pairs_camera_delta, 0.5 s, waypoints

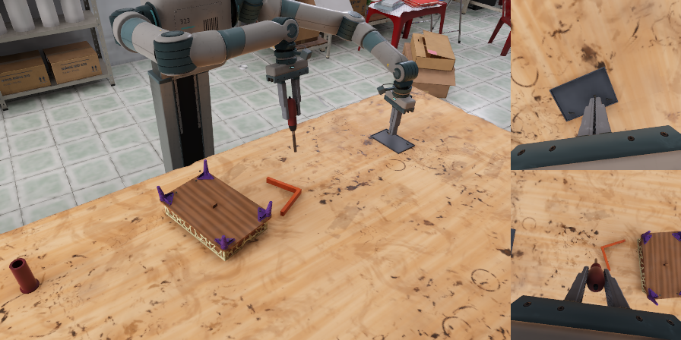R 116 -182 1312, 13 88 45, -83 34 -43, 35. L 555 -157 1651, 3 78 62, -34 -58 74, 2. Base. Camera 1684, 0 -79 -62

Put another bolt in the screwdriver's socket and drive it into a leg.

R: position x=+14 y=+10 z=+21 rotation rx=-0.1 ry=+0.0 rz=-0.1 grip=-35 | L: position x=-83 y=+12 z=-59 rotation rx=-9.6 ry=-11.9 rz=+10.3 grip=-2 | base forward=+0 left=+0 turn_left=+0.0
